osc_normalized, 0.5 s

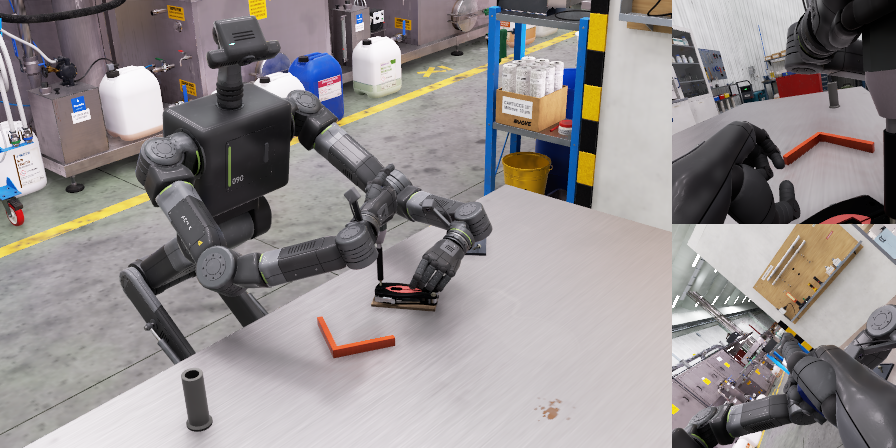R 464 31 257, -91 41 6, 41 90 15, 0, tips 55 100 78, 21 42 79, 5 39 78, -11 38 78, -29 50 79. L 625 -6 62, -25 -61 -75, -45 76 -46, 6, tips 18 -32 107, 18 -63 108, 6 -43 74, -10 -41 66, -21 -39 60. Base. Camera 1614 -1186 973, -64 63 -44, 72 70 -5

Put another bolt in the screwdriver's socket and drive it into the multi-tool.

[0.003, -0.003, -0.021, 0.000, 0.000, 0.000, 1.00, 0.000, 0.000, 0.000, 0.000, 0.000, 0.000, 0.000, 0.000, 0.000, 0.000, 0.000, 0.000, 0.000, 0.000, 0.000, 0.000, 0.000, 0.000, 0.000, 0.000, 0.000, 0.87, 0.000, 0.000, 0.000, 0.000, 0.000, 0.000, 0.000, 0.000, 0.000, 0.000, 0.000, 0.000, 0.000, 0.000, 0.000, 0.000, 0.000, 0.000]
